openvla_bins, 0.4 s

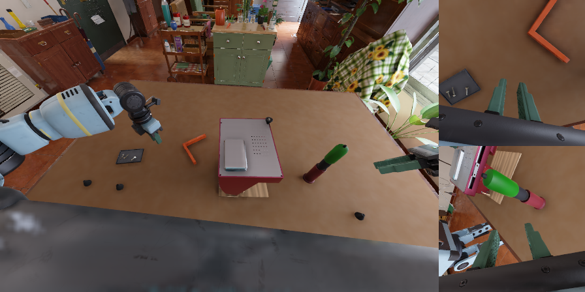R 490 64 440, -72 35 60, 59 -15 80, 43. L -263 -28 611, 4 57 82, 81 46 -36, 19. Base. Camera 604, 0 -61 -79

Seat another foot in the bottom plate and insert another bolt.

160 186 146 186 103 88 100 70 147 149 114 120 134 52 128 128 128
